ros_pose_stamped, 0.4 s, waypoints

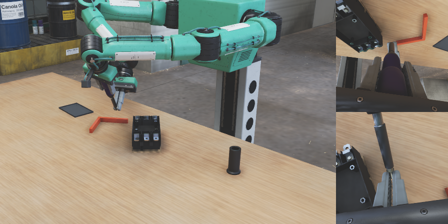R 595 -68 892, 56 33 -76, 51 -86 0, 4. L 677 -21 998, -50 -30 -81, 26 -95 18, 35. Camera 1588 1117 1479, -68 -63 -37, -68 73 1
right_pose: {position: {x: 0.5953, y: -0.0679, z: 0.8920}, orientation: {x: -0.904, y: -0.246, z: -0.337, w: 0.092}}
right_gripper: {position: 0.0038}
left_pose: {position: {x: 0.6773, y: -0.0209, z: 0.9978}, orientation: {x: 0.946, y: 0.102, z: -0.280, w: 0.127}}
left_gripper: {position: 0.0345}

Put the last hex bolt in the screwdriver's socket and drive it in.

right_pose: {position: {x: 0.5957, y: -0.0676, z: 0.8935}, orientation: {x: -0.903, y: -0.246, z: -0.339, w: 0.092}}
right_gripper: {position: 0.0000}
left_pose: {position: {x: 0.6751, y: -0.0217, z: 0.9969}, orientation: {x: 0.915, y: 0.266, z: -0.295, w: 0.072}}
left_gripper: {position: 0.0004}
